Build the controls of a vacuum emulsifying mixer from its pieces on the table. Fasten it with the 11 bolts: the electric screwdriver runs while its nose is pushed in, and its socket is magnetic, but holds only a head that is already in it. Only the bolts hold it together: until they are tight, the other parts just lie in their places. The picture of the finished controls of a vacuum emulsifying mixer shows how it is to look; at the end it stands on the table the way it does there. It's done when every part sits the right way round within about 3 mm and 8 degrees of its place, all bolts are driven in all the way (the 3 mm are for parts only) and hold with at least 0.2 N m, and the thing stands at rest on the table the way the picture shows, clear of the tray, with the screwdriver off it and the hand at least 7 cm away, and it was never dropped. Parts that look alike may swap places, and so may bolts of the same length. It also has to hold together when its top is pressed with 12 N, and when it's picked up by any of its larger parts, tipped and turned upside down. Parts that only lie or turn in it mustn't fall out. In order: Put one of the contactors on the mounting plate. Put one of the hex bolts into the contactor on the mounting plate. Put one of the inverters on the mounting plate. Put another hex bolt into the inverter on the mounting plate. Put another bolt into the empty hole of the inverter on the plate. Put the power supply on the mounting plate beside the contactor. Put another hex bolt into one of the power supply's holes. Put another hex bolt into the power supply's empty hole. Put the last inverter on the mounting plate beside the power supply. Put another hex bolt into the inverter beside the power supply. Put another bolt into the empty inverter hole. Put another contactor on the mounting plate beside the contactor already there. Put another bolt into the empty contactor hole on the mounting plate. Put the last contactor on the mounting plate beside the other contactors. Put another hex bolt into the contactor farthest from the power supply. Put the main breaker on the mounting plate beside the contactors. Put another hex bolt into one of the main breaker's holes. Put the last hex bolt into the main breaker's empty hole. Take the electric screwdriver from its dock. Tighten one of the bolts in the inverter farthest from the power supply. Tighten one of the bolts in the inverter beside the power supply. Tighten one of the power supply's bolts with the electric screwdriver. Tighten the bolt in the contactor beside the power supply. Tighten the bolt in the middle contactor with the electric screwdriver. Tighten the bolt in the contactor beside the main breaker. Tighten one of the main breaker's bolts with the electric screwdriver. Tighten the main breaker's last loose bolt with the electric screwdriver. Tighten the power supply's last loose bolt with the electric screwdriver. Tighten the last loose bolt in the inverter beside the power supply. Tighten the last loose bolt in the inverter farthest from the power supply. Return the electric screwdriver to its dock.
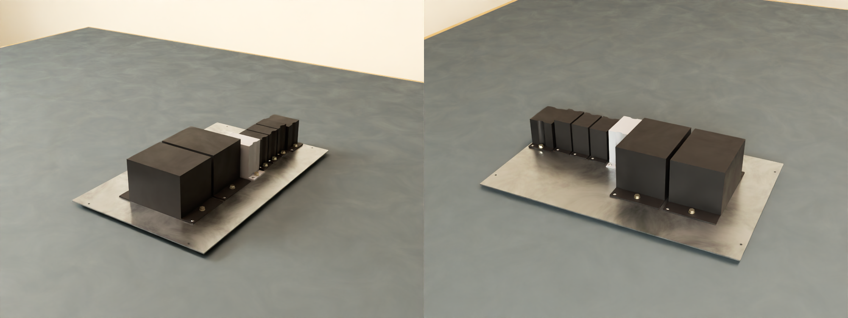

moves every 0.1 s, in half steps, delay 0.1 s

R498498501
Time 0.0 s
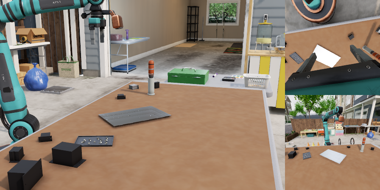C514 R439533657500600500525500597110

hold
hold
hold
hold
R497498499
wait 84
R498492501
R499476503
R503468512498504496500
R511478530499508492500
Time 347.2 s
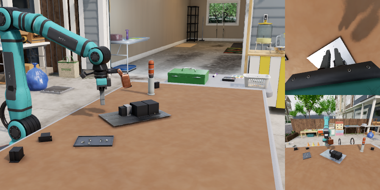C514 R450602600504600499491501600014

R496496465497544488500
R496496465497542488500
R497498464495542489500
R497498464495544489500
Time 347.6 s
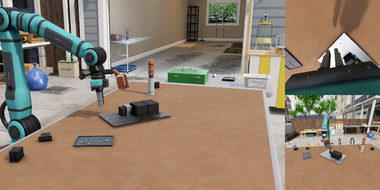C514 R450602594510599496518502598014

R499500463495544489500
R499498463495544489500
R501498462494542492500
R500498461493542490500
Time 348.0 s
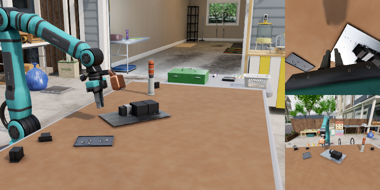C514 R450602587515598490545502589014

R500498461493542490500
R500498461492544491500
R503498462492544492500
R506498463492544492500
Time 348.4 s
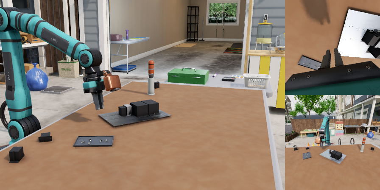C514 R451602580517597482568502574014

R506496463490542493500
R506496463490542493500
R506496463489542494500
R506498463490544493500
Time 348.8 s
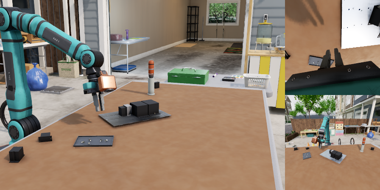C514 R452602572514595472587502550014

R506498463489544494500
R506498463489544496500
R506496465489544496500
R507496466490544498500
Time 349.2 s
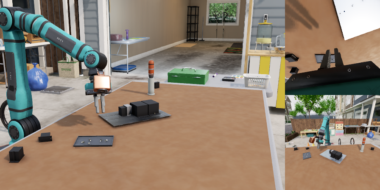C514 R453602565508593463597501523014

R507496466488542499500
R507494466488542499500
R510496467489544500500
R510496467489544500500
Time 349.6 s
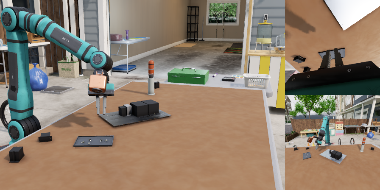C514 R455601560499590457600501499014

R511498469489544500500
R511498469489544500500
R509496470490544502500
R509496470491544504500
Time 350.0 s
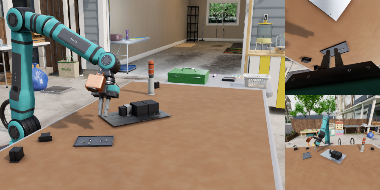C514 R457601554486587453596500472014

R509496470491544504500
R509496470491542504500
R510498472491542504500
R510498474492544506500
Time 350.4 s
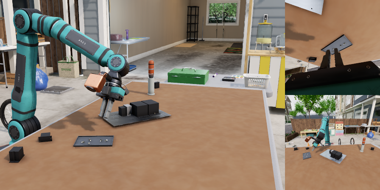C514 R459601548472584455585500447014

R510498474492544506500
R510500474492544508500
R510500472492544508500
R511500471494544507500
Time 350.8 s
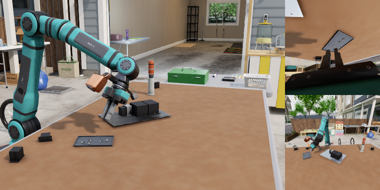C514 R461601543456581461567500425014

R514502468495542509500
R514504463495540509500
R516512456497534508500
R516516452498526505500
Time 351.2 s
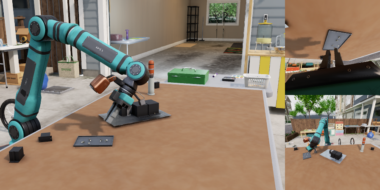C514 R464602536444578471546500411014

R512522458499516503500
R506524469498508501500
R502518484
hold
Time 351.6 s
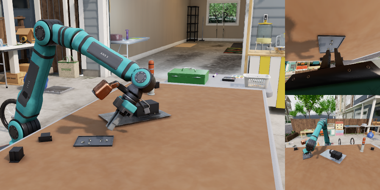C514 R466607530441577475539500408014

hold
hold
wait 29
R495502502498500505500
R492506501497500508500
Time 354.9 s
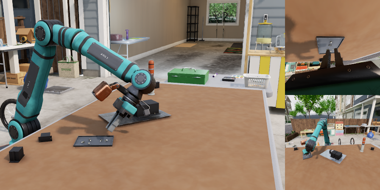C514 R466607529441576475539500408014

R489510500495500513500
R488510499494500516500
R488512499491500519500
R488512499491502519500
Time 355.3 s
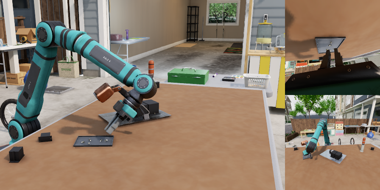C514 R464610529434569472539500408014

R491514500491502519500
R493512499493500518500
R496514500494500516500
R495512502496500511500
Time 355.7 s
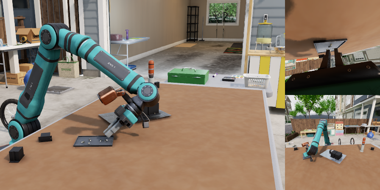C514 R463612528426560469538500408014

R496512502496500506500
R496512502499500503500
R499510503
R499508503
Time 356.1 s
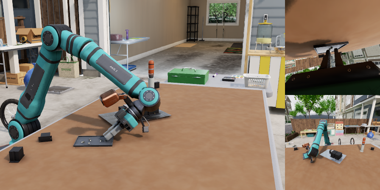C514 R462615528424557469538500408014

hold
hold
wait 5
R498498501500500500486
hold
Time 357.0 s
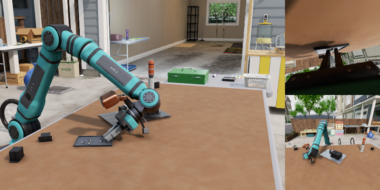C514 R462616529424558469538500408014

hold
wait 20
R501494502
R501480502
R503462503
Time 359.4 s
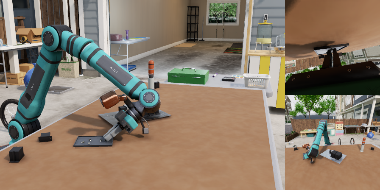C514 R462616528424558469538500408006

R507448510502492495500
R512444519504484489500
R516452528507474482500
R522466534510470478500
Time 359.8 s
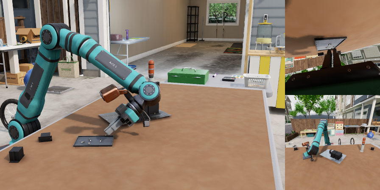C514 R464607530429561466544501410006

R528482538514466477500
R531494541516464476500
R532498543516464478500
R532500547518464477500
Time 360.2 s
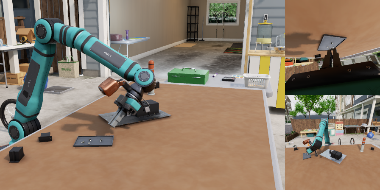C514 R469605537446573458562501421006

R532502547519464479500
R530502548521464478500
R530502548522466481500
R531500550522466481500
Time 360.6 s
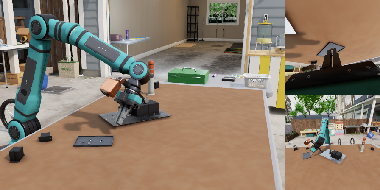C514 R476606546468585459580500440006

R531502550523466483500
R531502550524464485500
R531500550525464487500
R529500551526464489500
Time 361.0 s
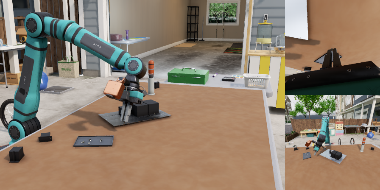C514 R481606554483592465590500456006

R527500552527464488500
R527500552528466490500
R527500552527466492500
R527500552528466494500
